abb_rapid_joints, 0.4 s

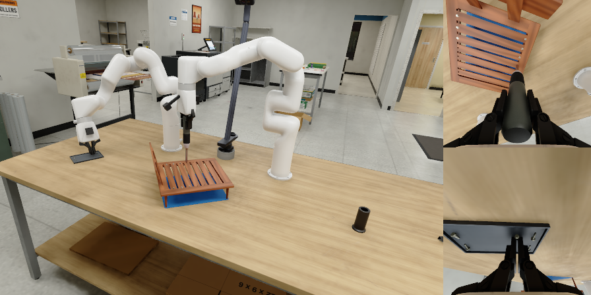R joints 84 -28 -136 127 -1 44 60, 368 -635 32, 14 35 -93, -92 39 0, 3. L joints 3 -1 54 110 0 71 27, 319 -69 276, 1 0 -100, -50 -87 0, 31. Camera 1315 540 646, -85 -37 -38, -42 91 5
T_ROB_R: MoveAbsJ [83.7,-28.1,-135.7,127.0,-0.7,43.9,59.6], vmax, fine, tool0;
T_ROB_R: g_MoveTo 2.5;
T_ROB_L: MoveAbsJ [2.5,-1.0,54.3,109.7,0.3,70.5,26.8], vmax, fine, tool0;
T_ROB_L: g_MoveTo 31.5;

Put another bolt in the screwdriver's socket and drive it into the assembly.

T_ROB_R: MoveAbsJ [83.4,-27.8,-135.5,127.3,-0.6,44.0,59.5], vmax, fine, tool0;
T_ROB_R: g_MoveTo 0.0;
T_ROB_L: MoveAbsJ [2.5,-1.0,54.2,110.1,0.3,70.2,26.6], vmax, fine, tool0;
T_ROB_L: g_MoveTo 0.0;
